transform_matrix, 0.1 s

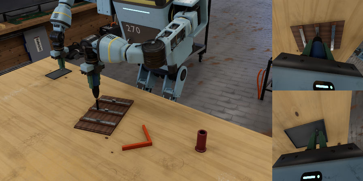R 235 -571 34, 0 0 -100, -100 3 0, 11. L 442 -25 166, 0 -1 -100, -100 0 0, 35. Base. Camera 1262 930 836, -66 -56 -50, -63 78 -3
right matrix: -0.027 -1.000 -0.002 0.235 -1.000 0.027 -0.002 -0.571 0.002 0.002 -1.000 0.034; gripper: 0.011
left matrix: -0.001 -1.000 -0.001 0.442 -1.000 0.001 -0.008 -0.025 0.008 0.001 -1.000 0.166; gripper: 0.035
base: 0.000 0.000 0.000

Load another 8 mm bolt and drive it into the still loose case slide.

right matrix: -0.027 -1.000 -0.002 0.235 -1.000 0.027 -0.002 -0.571 0.002 0.001 -1.000 0.034; gripper: 0.009
left matrix: -0.001 -1.000 -0.001 0.442 -1.000 0.001 -0.008 -0.025 0.008 0.001 -1.000 0.167; gripper: 0.000
